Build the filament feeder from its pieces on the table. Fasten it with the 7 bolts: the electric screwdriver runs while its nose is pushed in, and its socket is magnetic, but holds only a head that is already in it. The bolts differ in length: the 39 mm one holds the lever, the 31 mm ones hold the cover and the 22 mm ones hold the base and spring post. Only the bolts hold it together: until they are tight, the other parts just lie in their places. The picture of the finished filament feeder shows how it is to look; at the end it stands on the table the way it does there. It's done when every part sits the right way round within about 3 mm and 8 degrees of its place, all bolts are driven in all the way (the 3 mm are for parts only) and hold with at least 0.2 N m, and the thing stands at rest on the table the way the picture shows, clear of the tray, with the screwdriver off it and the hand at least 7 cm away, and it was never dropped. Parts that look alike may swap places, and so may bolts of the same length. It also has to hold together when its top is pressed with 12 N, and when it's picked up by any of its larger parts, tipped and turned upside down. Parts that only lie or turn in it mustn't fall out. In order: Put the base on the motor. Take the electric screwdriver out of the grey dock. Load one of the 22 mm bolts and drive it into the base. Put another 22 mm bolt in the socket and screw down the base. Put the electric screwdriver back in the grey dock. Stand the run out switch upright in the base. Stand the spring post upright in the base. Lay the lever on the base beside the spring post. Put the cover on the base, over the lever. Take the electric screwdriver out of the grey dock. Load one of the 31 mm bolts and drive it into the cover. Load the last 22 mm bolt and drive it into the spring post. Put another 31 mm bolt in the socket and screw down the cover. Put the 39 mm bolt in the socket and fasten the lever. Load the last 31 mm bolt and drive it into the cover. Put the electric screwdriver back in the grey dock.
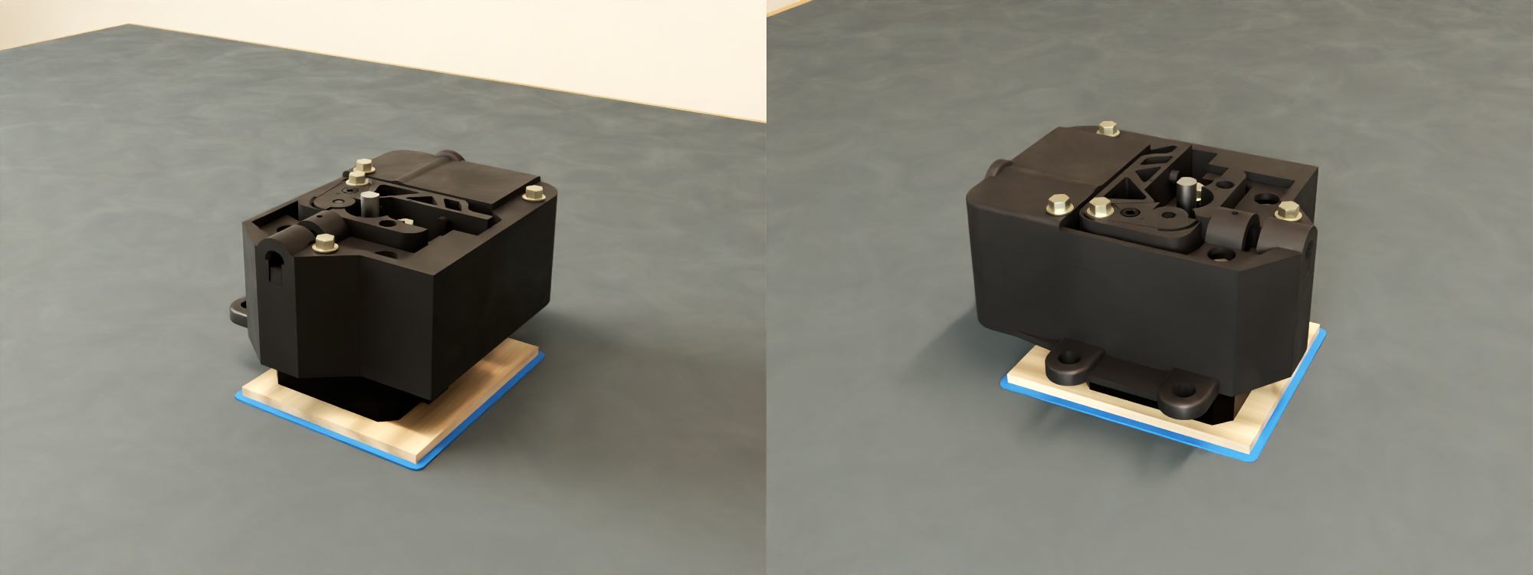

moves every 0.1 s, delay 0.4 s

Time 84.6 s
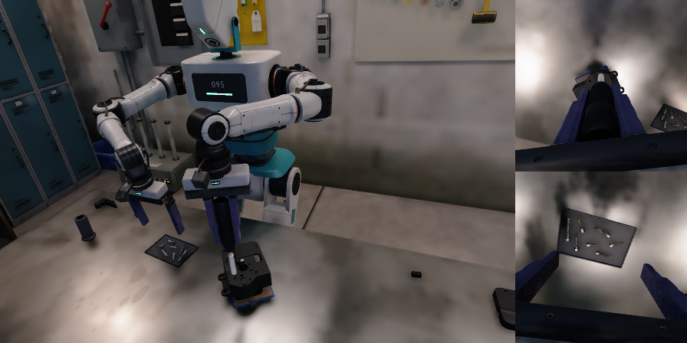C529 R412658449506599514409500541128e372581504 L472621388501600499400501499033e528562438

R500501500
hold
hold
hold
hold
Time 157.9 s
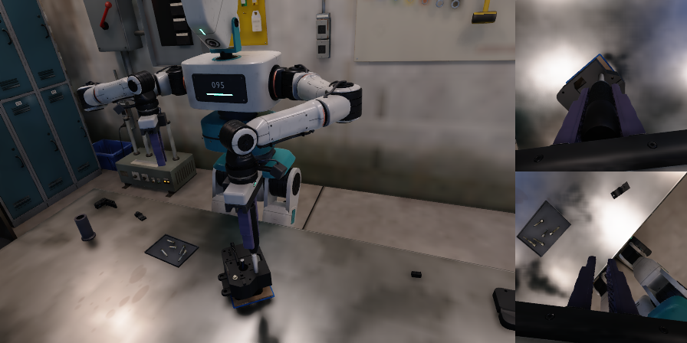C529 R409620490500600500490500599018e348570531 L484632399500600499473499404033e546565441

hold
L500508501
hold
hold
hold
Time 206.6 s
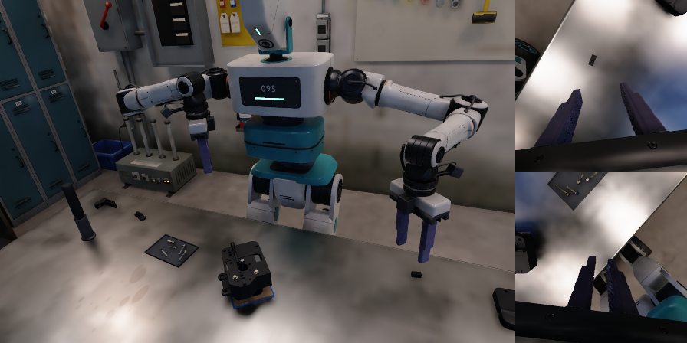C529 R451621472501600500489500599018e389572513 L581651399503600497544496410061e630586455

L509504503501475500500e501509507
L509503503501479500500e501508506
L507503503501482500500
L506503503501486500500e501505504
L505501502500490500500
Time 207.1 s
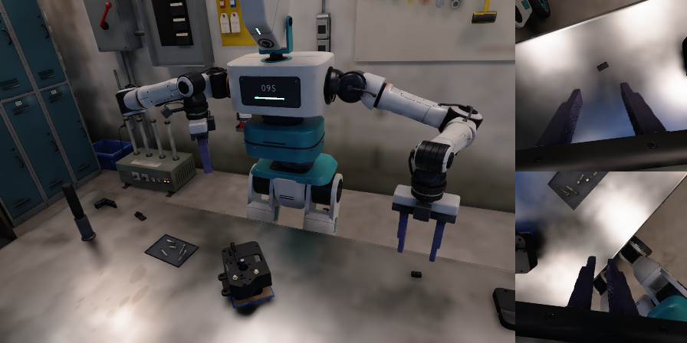C529 R451620472501600500489500599018e389572513 L584653400501600499585499447061e631594459

L503501501500494499500
hold
L501500500
L501500500500500500500
L500500500
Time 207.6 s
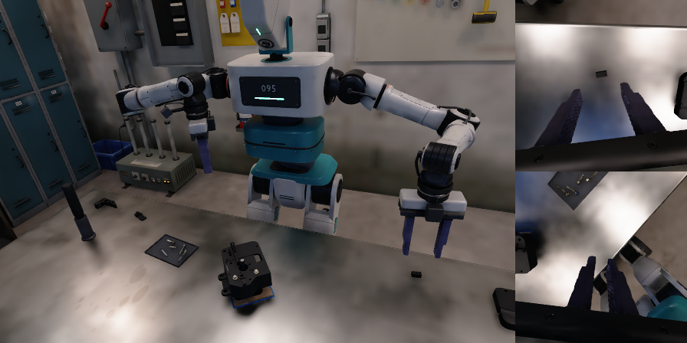C529 R451620472501600500489500599018e389572513 L588654402500600500597500478061e631597462

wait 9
L500502500
L500507500
L500514501
L499522501
L499526500
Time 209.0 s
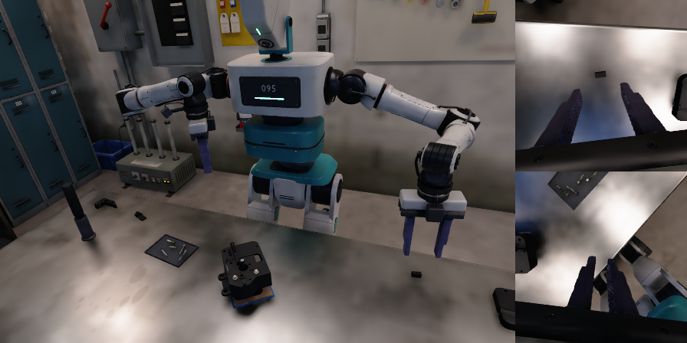C529 R451620472501600500489500599018e389572513 L588654402501600500598499478061e631597462

L501521500e497511504
L502512499
hold
L500501500
hold
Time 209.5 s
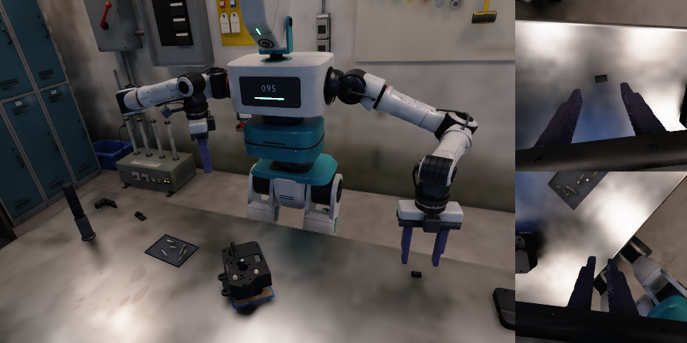C529 R451620472501600500489500599018e389572513 L588664402501600500598499478061e631600463

hold
hold
hold
hold
hold
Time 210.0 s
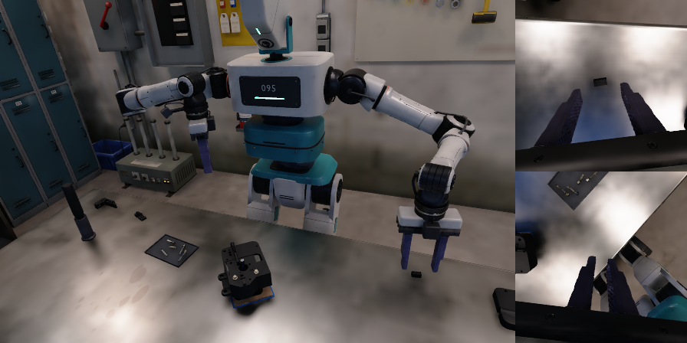C529 R451620472501600500489500599018e389572513 L589667402501600500598499478061e630602464

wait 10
L499504500499500500500
L499509501498500501500
L500514501498500501500
L500517500498500500500
L500516500
L500512500
L500506500
hold
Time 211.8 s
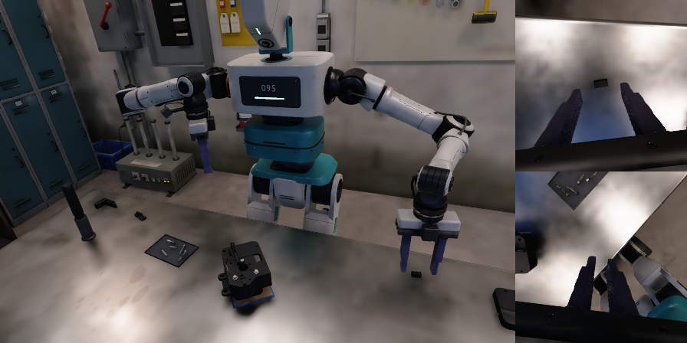C529 R451620472501600500489500599018e389572513 L588670402500600498598499478061e631603465

L500500500
L500500500500500500460
L500500500500500500460
L500500500500500500460
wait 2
L500500500500500500473
hold
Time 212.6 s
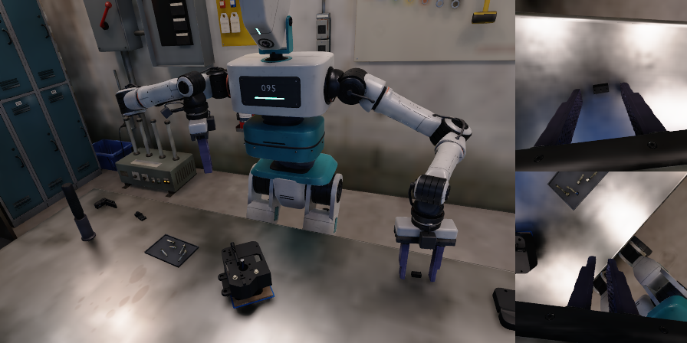C529 R451620472501600500489500599018e389572513 L588676402501600497598499478061e630605466

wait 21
L500497500
L500491500
L498486501499504503500
L494483503498509507500
L485483509497515510500e510495514
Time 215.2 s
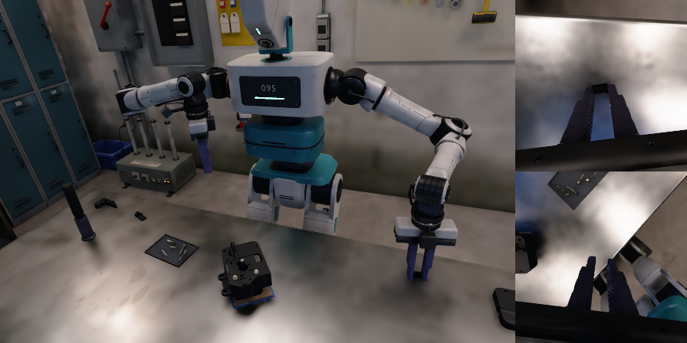C529 R451620472501600500489500599018e389572513 L588676402501600497598499478022e630605466

L473483515495520514500
L463485520495521515500
L457488524496520514500
L454490525496518513500
L454491526496516512500
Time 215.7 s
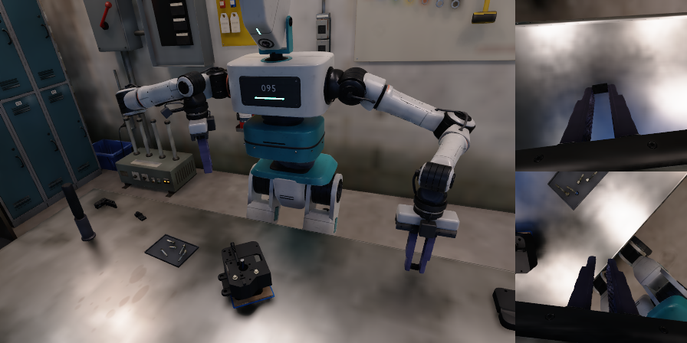C529 R451620472501600500489500599018e389572513 L585668404491599494593506465022e634601470

L453494527497515511500
L453496527497514510500
L453497526497514510500e491515501
L453497526497513510500
L453497526497513510500
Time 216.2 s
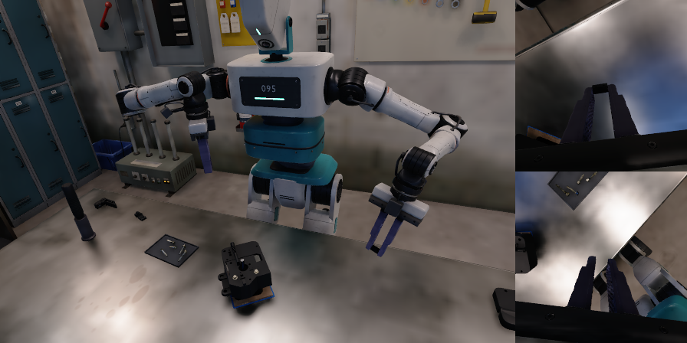C529 R451620472501600500489500599018e389572513 L561662416464593492571522433022e634607478

L453498526498512510500
L454499526498512510500
L455500528497512509500
L455500527497512509500e476525499
L454500526497513509500
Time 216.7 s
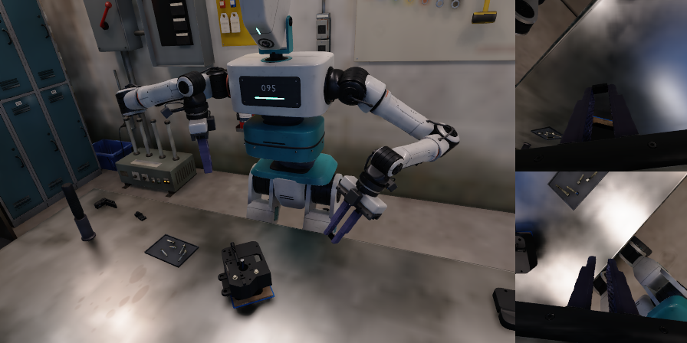C529 R451620472501600500489500599018e389572513 L534660430447585499546527415022e629615477

L454501525497513509500
L455502525497513510500
L455503526497513510500
L456505526496514510500
L456506526496515511500
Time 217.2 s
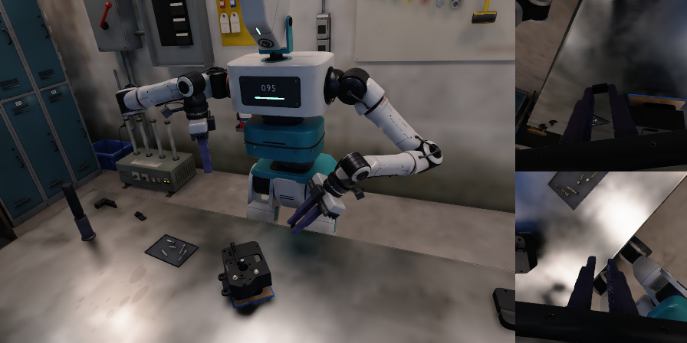C529 R451620472501600500489500599018e389572513 L508660444434575508519528406022e616627474

L457507527496516512500e468516503
L459509525496518514500
L462512522495521515500
L471513516495520514500
L483513510496517512500
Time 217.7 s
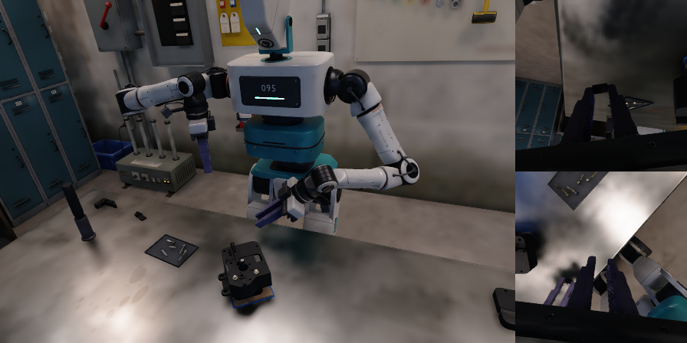C529 R451620472501600500489500599018e389572513 L483662458425562523488521403022e599638472

L493512506497512509500
L498511503498506505500
L499510501499503502500
L500510500
L500506500
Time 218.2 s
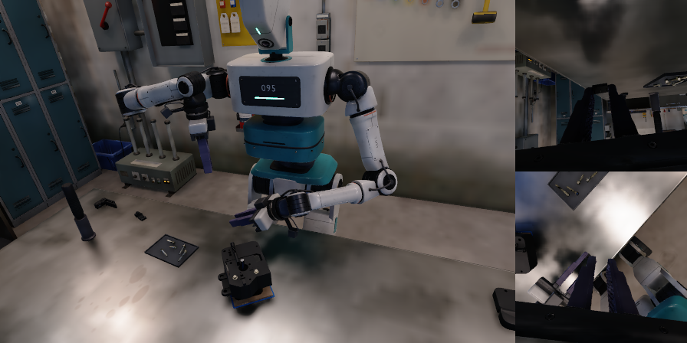C529 R451620472501600500489500599018e389572513 L464668468424546546450504413022e583642469

hold
L500501500
hold
hold
hold
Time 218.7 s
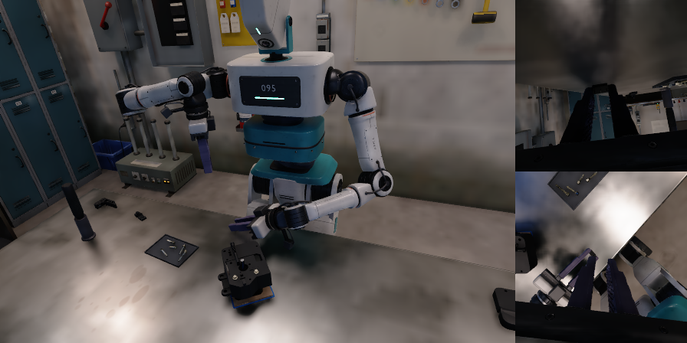C529 R451620472501600500489500599018e389572513 L464673469425544550444500417022e581643469

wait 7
L500501500500500500515
L500501500500500500509
hold
hold
hold
L500499500
hold
hold
hold
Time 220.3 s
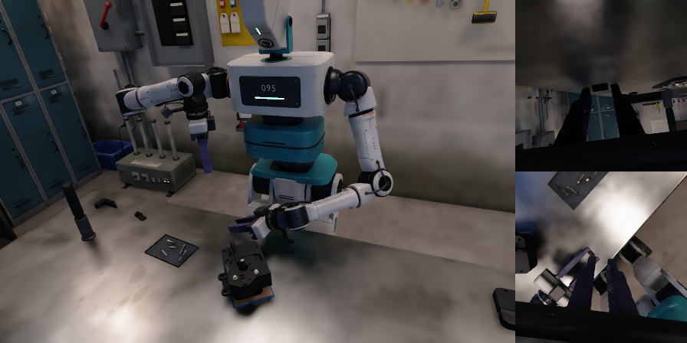C529 R451620472501600500489500599018e389572513 L464674469425544550445500417031e581643470

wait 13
R498499497500501500500 L502499498
R495499492500503500500e500495501 L505497496
R489498484500507500500e500489501 L509494494499500500500e506499499
R484497477500510500540 L513491492499501499500
R486508472500513500540 L515484489495502495500
R492525471500517500540 L517478487490504490500
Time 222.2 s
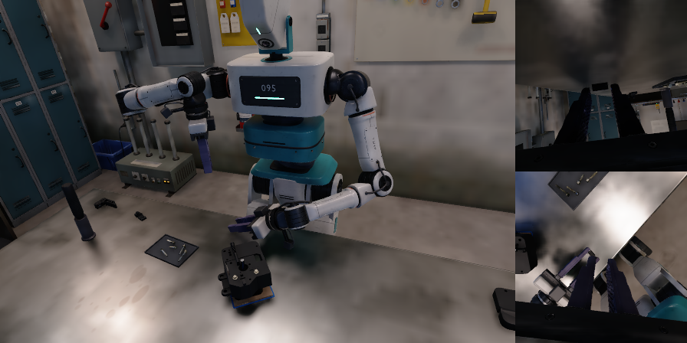C529 R451620472501600500489500599018e389572513 L464674469425544550445500417031e581643469

R500534476499517500532 L521471486488505488500
R508540486499515501500 L526468486488505487500
R514542494499513501500 L529467485488505488500
R518543499499512500500 L531467484488505488500
R521542504499511500500 L532467483488506488500e496476471
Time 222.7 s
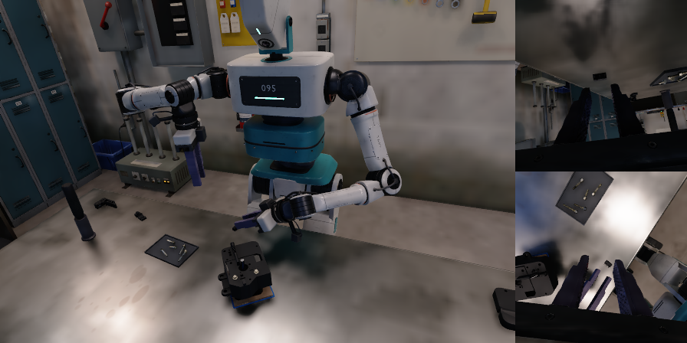C529 R445624458501600500511500599050e390571510 L471666464430554548442498419031e585639463

R522540508499511500500 L533468482487506487500
R524538512499511500500 L535470481486506486500e496467470
R526535516500510499500 L538473480486507485500e503454467
R525530517500509499500 L537478481484507484500e503446466
R521525516500508500500e507515496 L534483483483507482500e498446470
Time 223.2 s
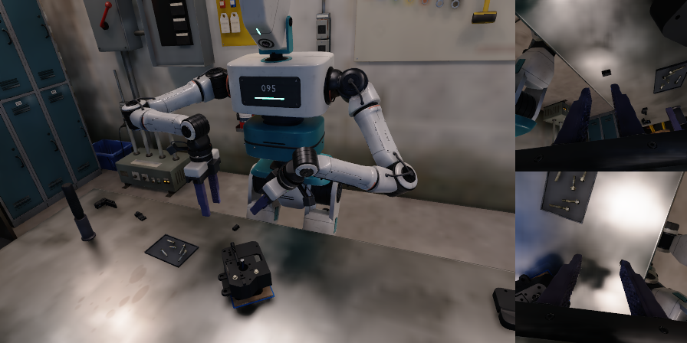C529 R452647455500600500536500593060e394582505 L488648455450578538434494425031e587626446

R515518512500506500500 L526492487484507483500e491454478
R509511507 L518501490486506485500e488465485
R505506504500501500500 L510505494490504489500e488477491
L505504497493503494500
L502503498497502497500
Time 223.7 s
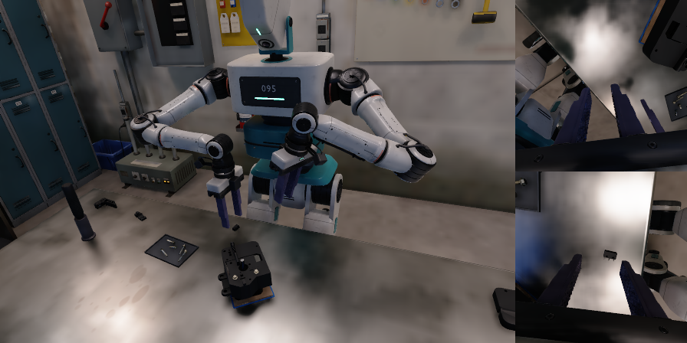C529 R465666464500600500553500585060e399593502 L508634446481597515424495435031e588601429

Le499497498
L500500500500500500500
hold
hold
hold
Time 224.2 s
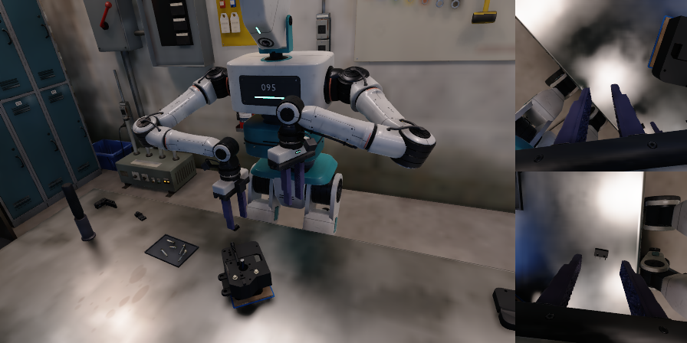C529 R468669466500600499555500583060e401595501 L514635442500600499419499441031e583591424

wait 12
R500501500
R500504499500502500500
R499508499500503501500
R499512499500502501500
R500514499
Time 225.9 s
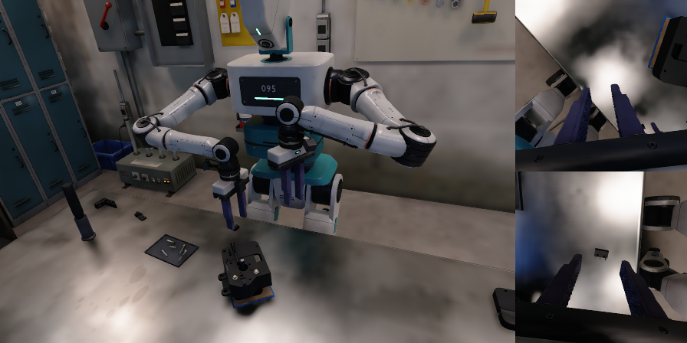C529 R467669466500600500555500583060e401595501 L514635442500600499419499441031e583590424

R500512499
R500508500500501500500
R500504500
hold
hold
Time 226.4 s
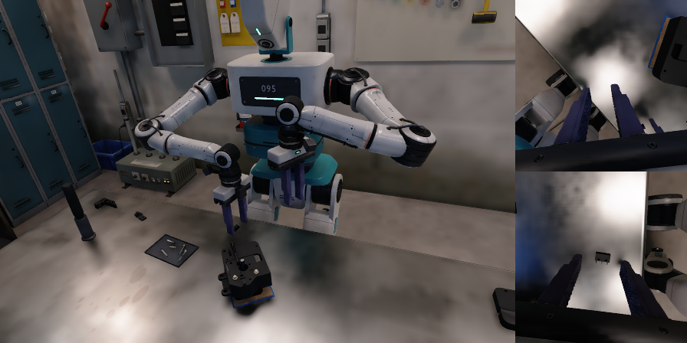C529 R467674465499600500558501581060e402598501 L514635442500600499419499441031e583590424

R500500500500500500460
R500500500500500500460
R500500500500500500460
R500500500500500500461
hold
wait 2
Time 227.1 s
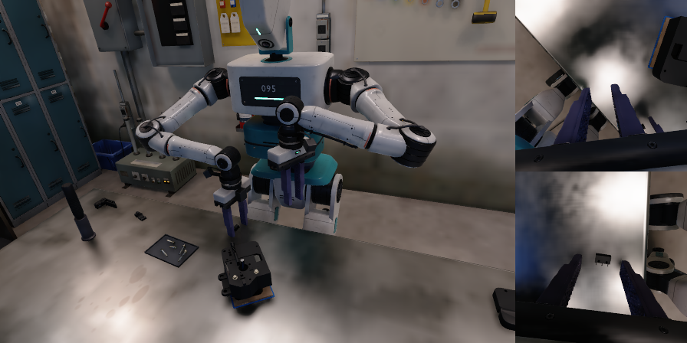C529 R467676465499600500559501581056e402599502 L514635442500600499419499441031e583590424

R500500500500500500494
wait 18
R500496500
R499491500
R497487495500504500500
R494485488500510500500
R490484479500517500500
R486482471500523500500
